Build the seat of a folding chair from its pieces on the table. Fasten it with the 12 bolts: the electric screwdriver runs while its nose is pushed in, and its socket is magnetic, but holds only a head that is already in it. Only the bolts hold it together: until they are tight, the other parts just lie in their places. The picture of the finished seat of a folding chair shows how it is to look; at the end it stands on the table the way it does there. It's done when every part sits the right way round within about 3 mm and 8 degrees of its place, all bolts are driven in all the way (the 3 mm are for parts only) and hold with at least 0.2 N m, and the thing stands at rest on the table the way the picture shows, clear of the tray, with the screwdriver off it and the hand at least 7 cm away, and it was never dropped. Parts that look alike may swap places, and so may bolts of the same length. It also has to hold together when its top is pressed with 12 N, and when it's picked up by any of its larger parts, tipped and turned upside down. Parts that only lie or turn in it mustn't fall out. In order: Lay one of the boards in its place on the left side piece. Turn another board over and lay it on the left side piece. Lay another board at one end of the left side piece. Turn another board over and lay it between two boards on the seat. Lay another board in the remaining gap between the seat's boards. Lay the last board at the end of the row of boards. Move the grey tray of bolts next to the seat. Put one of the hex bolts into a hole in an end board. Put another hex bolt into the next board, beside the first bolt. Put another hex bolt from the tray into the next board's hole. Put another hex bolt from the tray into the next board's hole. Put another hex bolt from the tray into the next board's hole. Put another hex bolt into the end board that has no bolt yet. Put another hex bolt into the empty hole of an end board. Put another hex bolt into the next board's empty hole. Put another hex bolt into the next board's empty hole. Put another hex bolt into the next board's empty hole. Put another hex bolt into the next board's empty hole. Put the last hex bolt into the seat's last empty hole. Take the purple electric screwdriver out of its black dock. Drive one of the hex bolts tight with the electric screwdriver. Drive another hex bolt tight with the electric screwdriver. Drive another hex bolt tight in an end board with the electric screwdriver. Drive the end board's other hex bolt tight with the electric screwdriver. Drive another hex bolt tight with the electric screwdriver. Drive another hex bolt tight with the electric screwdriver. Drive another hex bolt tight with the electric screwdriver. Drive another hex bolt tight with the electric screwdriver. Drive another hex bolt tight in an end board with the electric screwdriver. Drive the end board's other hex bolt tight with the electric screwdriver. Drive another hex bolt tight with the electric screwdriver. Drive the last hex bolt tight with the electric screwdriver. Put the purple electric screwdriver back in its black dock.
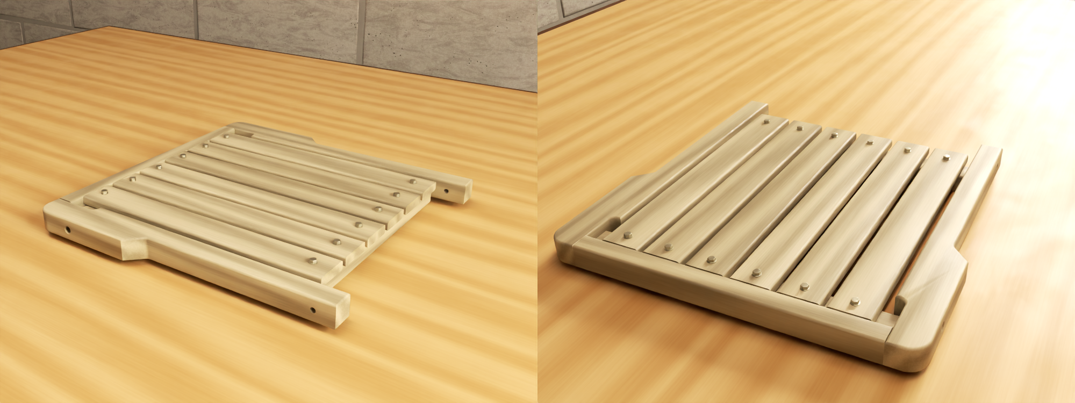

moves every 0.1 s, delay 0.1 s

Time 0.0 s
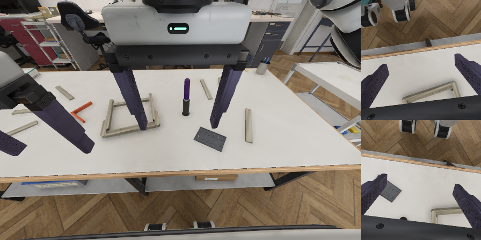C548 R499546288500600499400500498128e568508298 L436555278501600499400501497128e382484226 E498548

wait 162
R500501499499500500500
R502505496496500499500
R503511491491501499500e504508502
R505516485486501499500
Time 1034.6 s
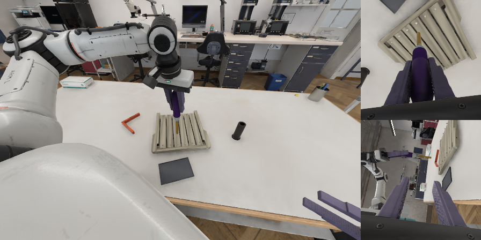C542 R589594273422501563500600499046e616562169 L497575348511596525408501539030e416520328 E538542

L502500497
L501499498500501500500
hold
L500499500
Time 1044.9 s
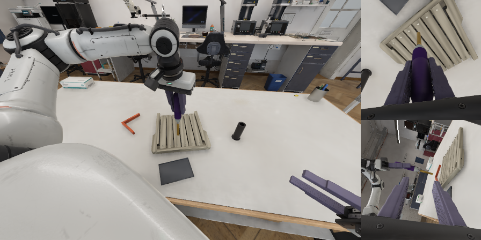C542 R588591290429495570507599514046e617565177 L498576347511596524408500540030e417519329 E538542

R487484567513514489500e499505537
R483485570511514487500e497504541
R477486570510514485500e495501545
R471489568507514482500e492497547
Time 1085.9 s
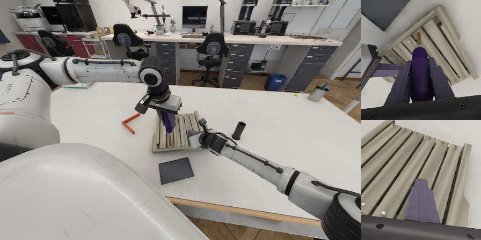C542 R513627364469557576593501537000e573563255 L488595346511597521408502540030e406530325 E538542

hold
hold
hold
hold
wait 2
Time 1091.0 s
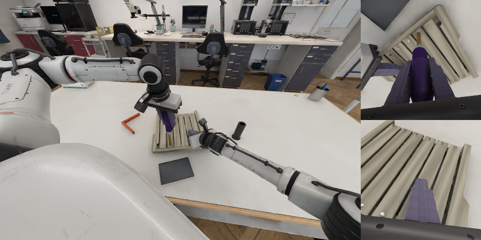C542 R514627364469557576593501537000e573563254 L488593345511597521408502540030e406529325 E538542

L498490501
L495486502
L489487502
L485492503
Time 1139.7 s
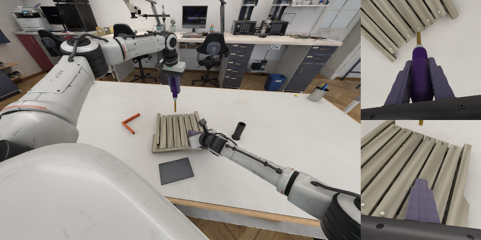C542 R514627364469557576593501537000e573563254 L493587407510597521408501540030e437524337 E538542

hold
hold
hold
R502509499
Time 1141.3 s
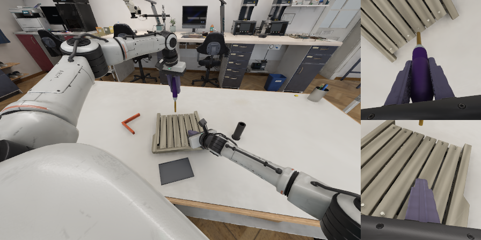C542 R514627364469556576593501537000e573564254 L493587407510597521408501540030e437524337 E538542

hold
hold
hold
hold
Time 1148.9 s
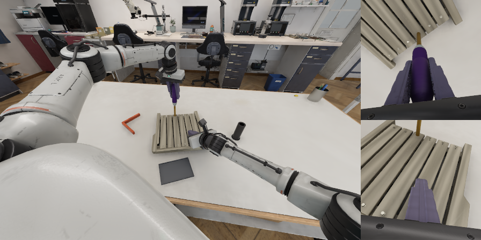C542 R513627364469557576593501537000e573564255 L492595406510597521408501540030e434528337 E538542

hold
hold
L500507500
hold
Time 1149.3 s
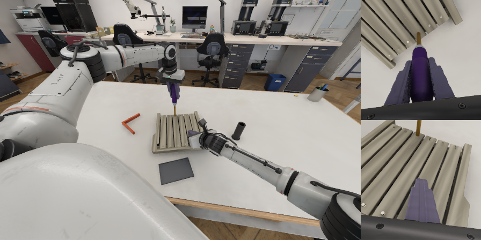C542 R513627364469557576593501537000e573564255 L492595406510597521408501540030e434528337 E538542

hold
L499507501
hold
hold
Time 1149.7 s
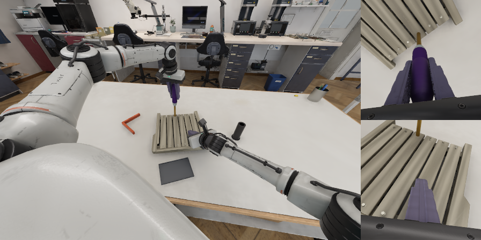C542 R513627364469557576593501537000e573563255 L492596405510597521408501540030e434528337 E538542

hold
hold
hold
hold
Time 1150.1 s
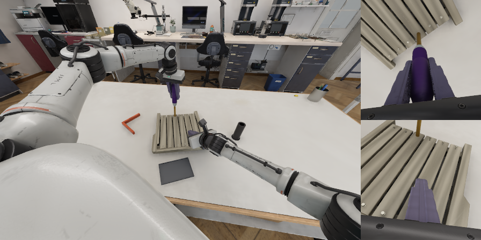C542 R514627364469557576593501537000e573564255 L492596406510597521408501539030e434528337 E538542

hold
hold
hold
hold
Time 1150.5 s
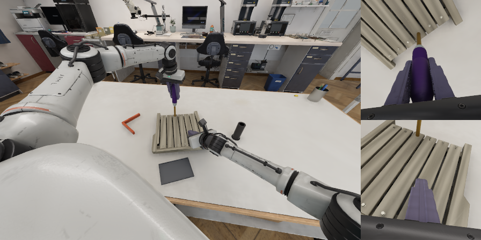C542 R514627364469557576593501537000e573563255 L492596405510597521408501540030e434528337 E538542

R502508499
hold
hold
hold
hold
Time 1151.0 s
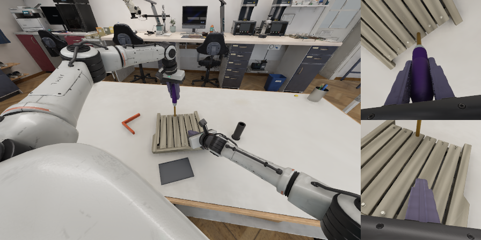C542 R514627364469556576593501537000e573564254 L492596405510597521408501540030e434528337 E538542

hold
L499502501e500497499
L499497501
L499496501
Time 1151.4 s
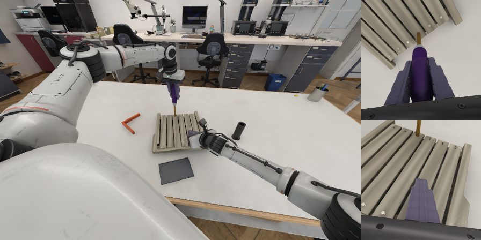C542 R513627364469557576593501537000e573563255 L492595405510597521408501540030e434527337 E538542

L500495501
L500492501
L500490500
R502508499 L503489501
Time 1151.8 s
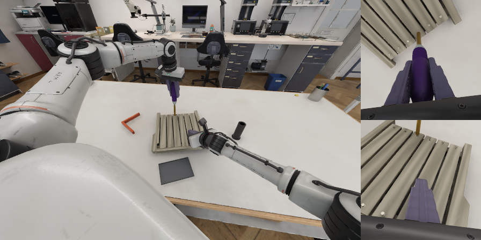C542 R514627363469557576593501537000e573563254 L492592405510597520408501540030e434525336 E538542

L506487502
L512489503
L518493505
L518497505
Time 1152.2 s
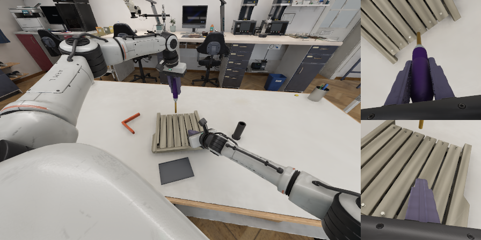C542 R514627364469557576593501537000e573563254 L495587406510597521408501540030e437524337 E538542

L514499504
L509499503
L507499502
L505499501
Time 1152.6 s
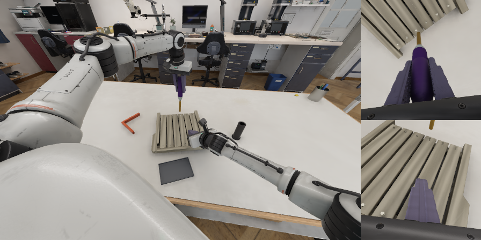C542 R514627364469557576593501537000e573563254 L501586408510597520408501540030e445524337 E538542

L503500502
hold
L501500500
hold
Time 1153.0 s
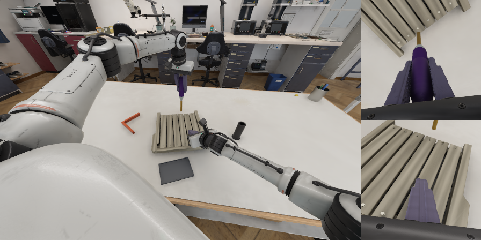C542 R514627364469557576593501537000e573563254 L502586408510597521408501540030e446524338 E538542

hold
hold
hold
hold
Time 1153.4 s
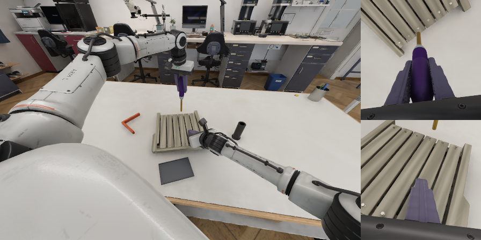C542 R514627364469557576593501537000e573563254 L503586408510597521408501540030e446524338 E538542

hold
hold
hold
hold
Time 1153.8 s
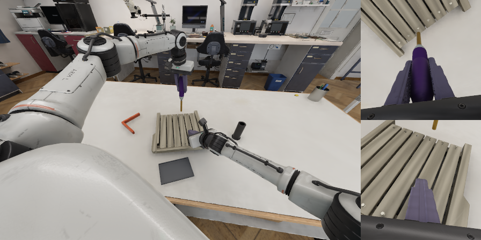C542 R513627364469557576593501537000e573563254 L502586408510597521408501540030e446524338 E538542

hold
hold
hold
hold
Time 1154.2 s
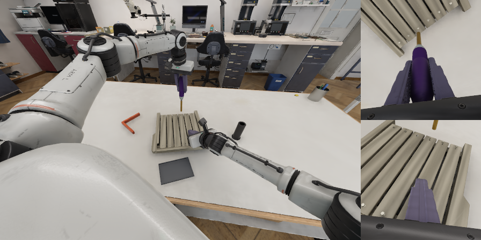C542 R513627364469557576593501537000e573563254 L502586408510597521408501540030e446524338 E538542

hold
hold
hold
hold
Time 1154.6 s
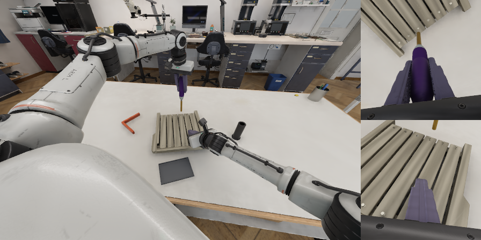C542 R514627364469557576593501537000e573563254 L502586408510597521408501540030e446524338 E538542

hold
hold
hold
hold
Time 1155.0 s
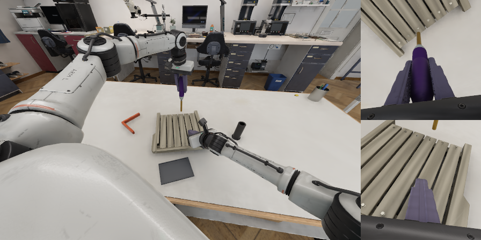C542 R514627364469557576593501537000e573563254 L503586408510597521408501540030e446524337 E538542

hold
hold
hold
hold
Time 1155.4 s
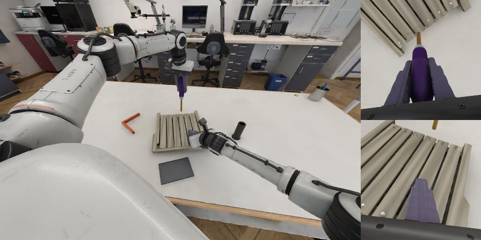C542 R514627364469557576593501537000e573563254 L502586408510597521408501540030e446524338 E538542

hold
hold
hold
hold
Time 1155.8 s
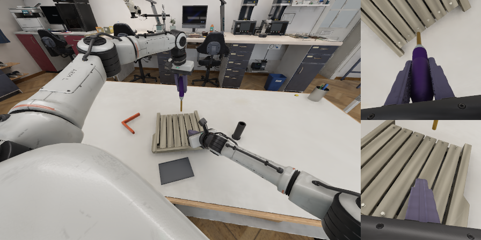C542 R514627364469557576593501537000e573563254 L502586408510597521408501540030e446524338 E538542

hold
hold
hold
hold
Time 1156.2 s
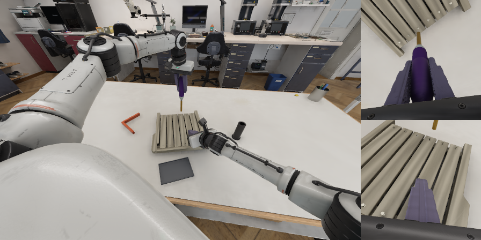C542 R513627364469557576593501537000e573563254 L502586408510597521408501540030e446524338 E538542

hold
hold
hold
hold
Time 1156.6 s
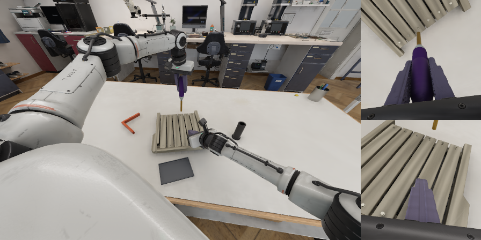C542 R514627364469557576593501537000e573563254 L502586408510597521408501540030e446524337 E538542

hold
hold
hold
hold
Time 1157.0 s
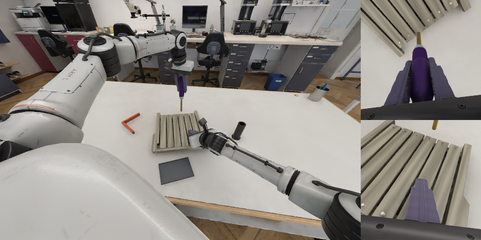C542 R514627364469557576593501537000e573563254 L502586408510597521408501540030e446524338 E538542

hold
hold
hold
hold
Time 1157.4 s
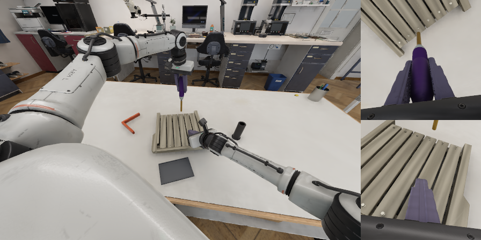C542 R514627364469557576593501537000e573563254 L503586408510597521408501540030e446524337 E538542

hold
hold
hold
hold
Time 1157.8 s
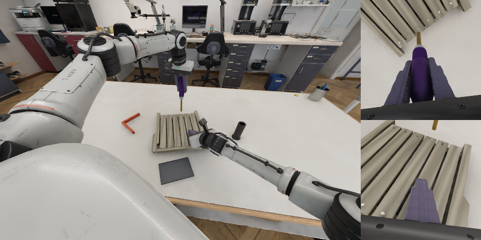C542 R514627364469556576593501537000e573563254 L502586408510597521408501540030e446524337 E538542

hold
hold
hold
hold
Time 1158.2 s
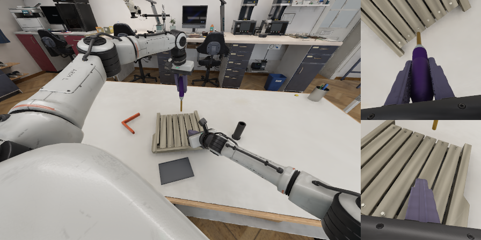C542 R514627364469557576593501537000e573563254 L502586408510597521408501540030e446524338 E538542

hold
hold
hold
hold
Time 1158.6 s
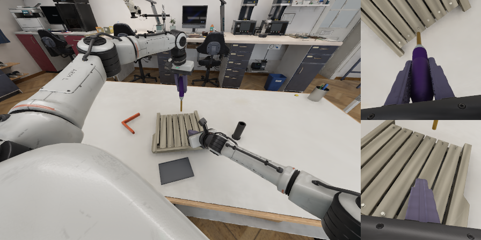C542 R513627364469557576593501537000e573563255 L502586408510597521408501540030e446524338 E538542

hold
L498505499
L497510496
L497510496
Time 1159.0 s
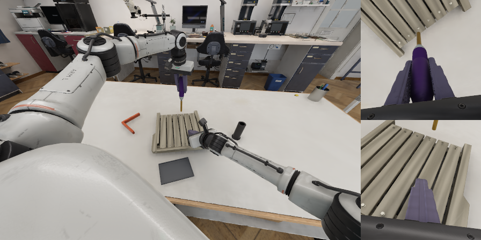C542 R514627364469557576593501537000e573563254 L502587408510597521408501540030e446524338 E538542

L498507498
R502507499 L499506499e498499500
L499505500
L500503501
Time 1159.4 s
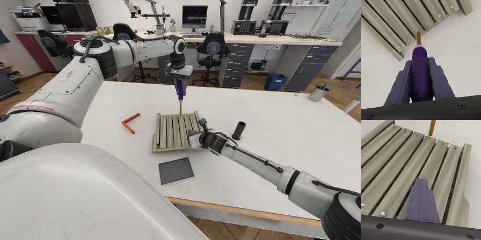C542 R514627364469557576593501537000e573563255 L501591406510597521408501540030e443525338 E538542

R501508498 L500502500
L500502500
L500502501
L500503501
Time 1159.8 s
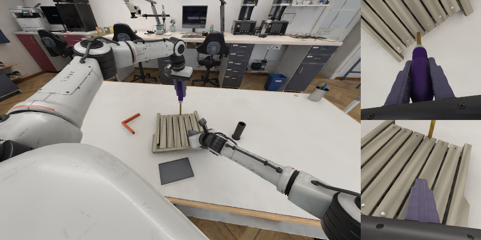C542 R513627364469557576593501537000e573563254 L501592406510597521408501540030e443525338 E538542

L500503500
L499504500
L499505500
L499507501
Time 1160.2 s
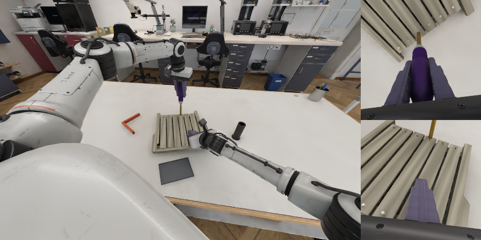C542 R513627364469557576593501537000e573563255 L501593406511597521408501540030e443526338 E538542

L499507500
L500507500
L499508500
hold
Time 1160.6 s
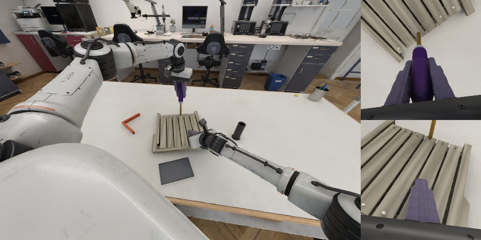C542 R513627364469557576593501537000e573563255 L501594406511597521408501540030e443526338 E538542

L499507501
hold
hold
hold
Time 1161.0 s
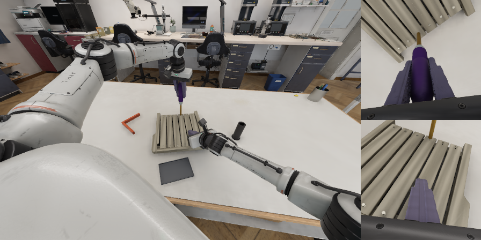C542 R513627364469557576593501537000e573563255 L501594406511597521408502540030e443526338 E538542

L499507501
hold
hold
hold
